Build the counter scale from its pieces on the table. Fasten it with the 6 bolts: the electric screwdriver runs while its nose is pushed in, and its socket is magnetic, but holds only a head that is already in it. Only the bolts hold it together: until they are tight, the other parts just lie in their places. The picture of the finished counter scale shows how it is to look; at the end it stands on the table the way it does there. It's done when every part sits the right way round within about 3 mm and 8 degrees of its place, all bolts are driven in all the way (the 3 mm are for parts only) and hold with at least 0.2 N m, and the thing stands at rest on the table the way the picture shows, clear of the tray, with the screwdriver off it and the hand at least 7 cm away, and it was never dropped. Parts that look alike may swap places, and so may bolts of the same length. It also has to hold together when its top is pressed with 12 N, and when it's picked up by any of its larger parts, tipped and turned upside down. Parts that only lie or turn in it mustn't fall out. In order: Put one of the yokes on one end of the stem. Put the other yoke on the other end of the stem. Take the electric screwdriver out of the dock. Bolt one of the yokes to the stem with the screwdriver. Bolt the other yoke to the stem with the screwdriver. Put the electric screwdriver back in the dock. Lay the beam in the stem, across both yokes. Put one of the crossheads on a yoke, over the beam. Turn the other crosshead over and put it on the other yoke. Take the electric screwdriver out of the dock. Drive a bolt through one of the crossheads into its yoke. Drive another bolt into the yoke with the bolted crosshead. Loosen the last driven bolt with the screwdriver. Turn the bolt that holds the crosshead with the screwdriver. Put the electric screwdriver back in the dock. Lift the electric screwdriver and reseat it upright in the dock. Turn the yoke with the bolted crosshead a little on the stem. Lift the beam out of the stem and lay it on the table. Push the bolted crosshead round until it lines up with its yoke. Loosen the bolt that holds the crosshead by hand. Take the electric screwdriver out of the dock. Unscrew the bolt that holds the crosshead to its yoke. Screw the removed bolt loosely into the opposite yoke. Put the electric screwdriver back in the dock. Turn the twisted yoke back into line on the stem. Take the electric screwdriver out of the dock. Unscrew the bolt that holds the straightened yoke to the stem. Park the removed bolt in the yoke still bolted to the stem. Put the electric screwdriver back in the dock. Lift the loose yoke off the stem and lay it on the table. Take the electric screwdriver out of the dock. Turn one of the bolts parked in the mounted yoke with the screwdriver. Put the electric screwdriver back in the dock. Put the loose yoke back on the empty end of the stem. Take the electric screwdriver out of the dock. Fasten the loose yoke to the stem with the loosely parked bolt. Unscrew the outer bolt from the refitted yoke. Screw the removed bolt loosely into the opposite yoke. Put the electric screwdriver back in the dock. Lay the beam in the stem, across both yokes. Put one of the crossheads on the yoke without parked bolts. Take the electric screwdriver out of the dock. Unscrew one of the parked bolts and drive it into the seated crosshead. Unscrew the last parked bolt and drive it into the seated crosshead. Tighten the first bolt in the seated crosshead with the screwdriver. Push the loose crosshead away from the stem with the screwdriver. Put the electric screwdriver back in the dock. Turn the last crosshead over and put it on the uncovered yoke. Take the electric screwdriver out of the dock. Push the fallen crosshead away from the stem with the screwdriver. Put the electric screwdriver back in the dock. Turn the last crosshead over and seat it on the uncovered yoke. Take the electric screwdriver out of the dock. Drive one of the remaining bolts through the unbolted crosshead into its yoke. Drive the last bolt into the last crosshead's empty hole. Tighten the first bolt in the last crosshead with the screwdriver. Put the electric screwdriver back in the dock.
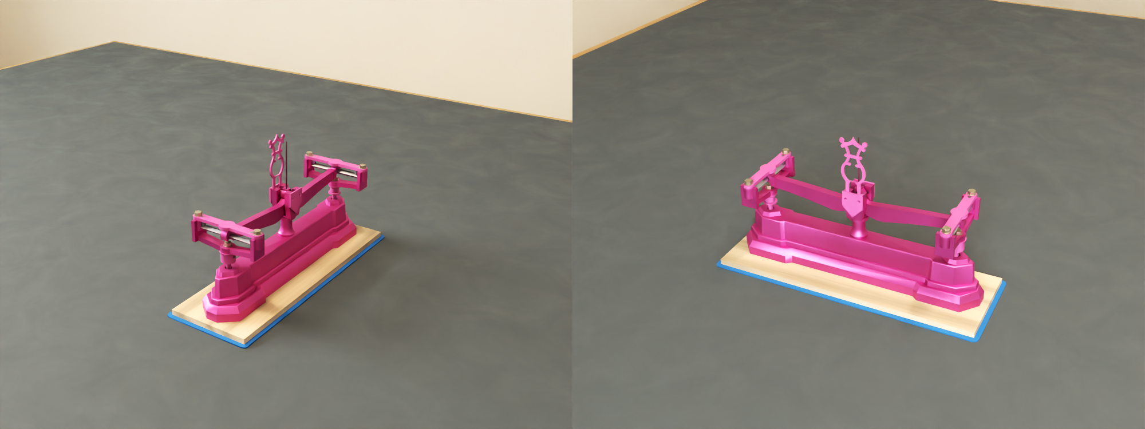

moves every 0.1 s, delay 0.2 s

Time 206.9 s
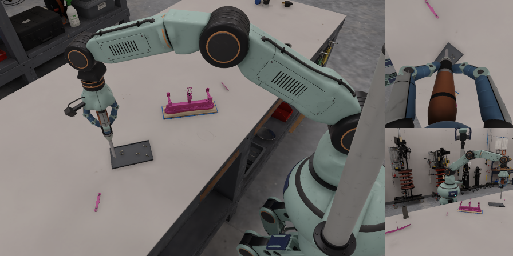C546 R431665403499600499462500592022t500473645i513506643m486506643e516584391

hold
Rt500530484
hold
hold
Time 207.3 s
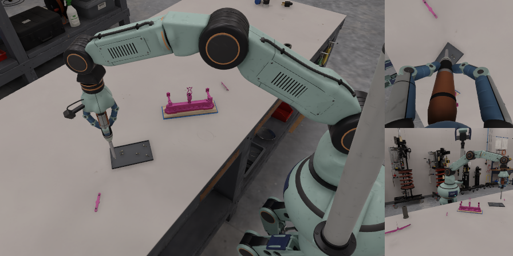C546 R431664403498600500462500592022t500473645i513506643m486506643e516584390

hold
hold
hold
hold
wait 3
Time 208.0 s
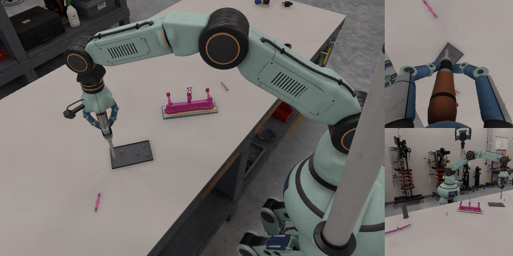C546 R431664403498600499462500592022t500473645i513506643m486507643e516584390

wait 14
Ri480481483
hold
hold
hold
hold
hold
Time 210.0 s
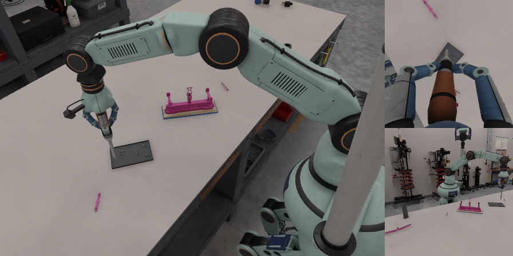C546 R431664403498600499462500592022t500473645i513506643m486507643e516584390

R501498501
R503494504500502500500
R507489509499504500500
R512484517499505501500
R517481525500507501500
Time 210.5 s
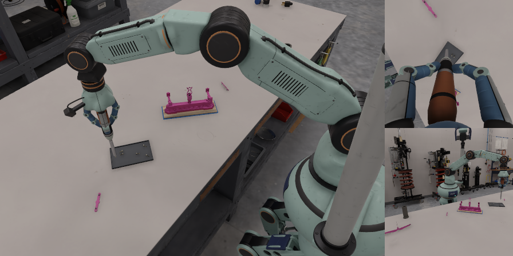C546 R432662405498600499465500594022t500473645i513506643m486507643e518582391

R521478531500509500500
R525479535500511500500
R526482538500511500500
R526484541500511500500
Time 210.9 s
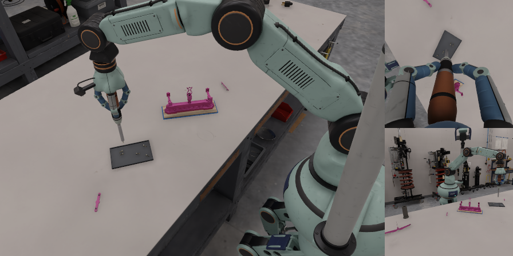C546 R441654418497600499477500597022t500473645i513506643m486507643e525573397

R525486541500511499500
R525488541500511499500
R526492540501512499500
R527494540501512500500
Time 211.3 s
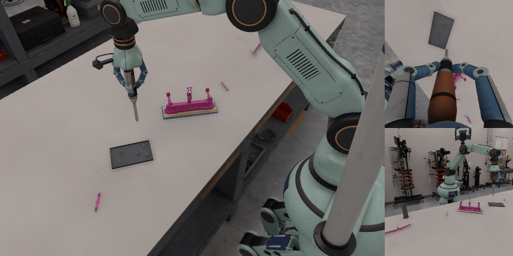C546 R452648437497600499494501600022t500473645i513506643m486507643e533568404

R527496541501512500500
R527499542500512499500
R527503543500512499500
R526507541500512499500
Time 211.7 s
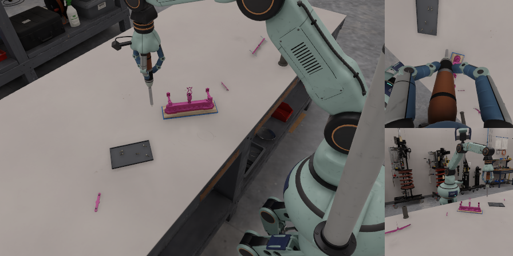C546 R464647455497600500513500599022t500473645i513506643m486507643e538566410

R522510534500511499500i480481482
R516511527500509499500
R510510518499507499500
R505507510499504500500
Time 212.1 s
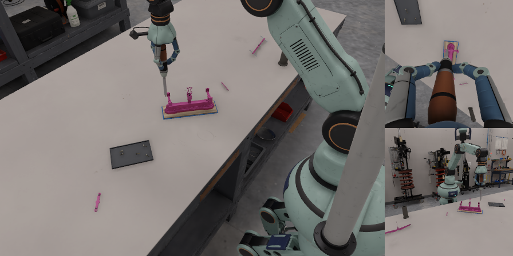C546 R473651470499600500529500596022t500473645i513506643m486507643e541568417

R502504504500502500500
hold
R500499500
hold
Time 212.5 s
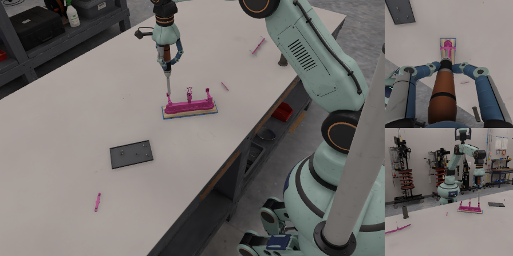C546 R475653473499600499533501594022t500473645i513506643m486507643e540570419

hold
hold
hold
hold
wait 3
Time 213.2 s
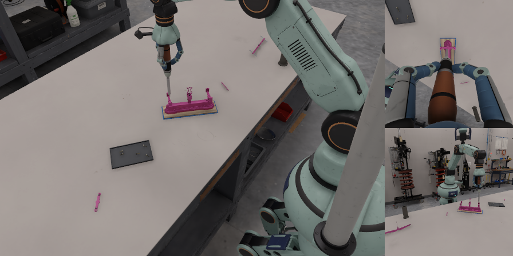C546 R475653473499600500533501594022t500473645i513506643m486507643e541570419

hold
hold
hold
hold
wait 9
